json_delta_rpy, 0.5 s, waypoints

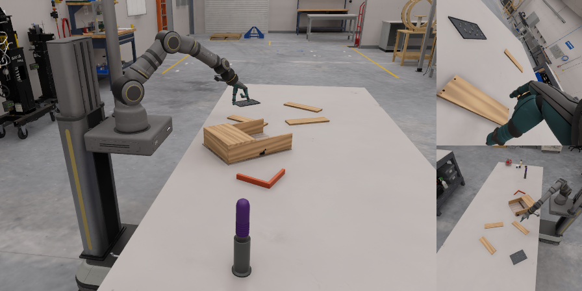R 469 421 118, 10 -10 -99, 76 64 1, 53, tips 13 -5 104, 13 84 105, 5 37 62. Base. Camera 662 -1262 607, -17 90 -40, 98 18 -1

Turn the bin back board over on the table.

{"arm": {"position": {"x": -63.5, "y": 86.6, "z": -52.1}, "rotation": {"roll": -5.6, "pitch": -3.7, "yaw": 18.9}, "thumb": {"thumb_x": -0.1, "thumb_y": -0.5, "thumb_z": 0.0}, "index": {"index_x": 0.3, "index_y": -0.2, "index_z": -0.1}, "middle": {"middle_x": 0.0, "middle_y": 0.0, "middle_z": 1.0}}}
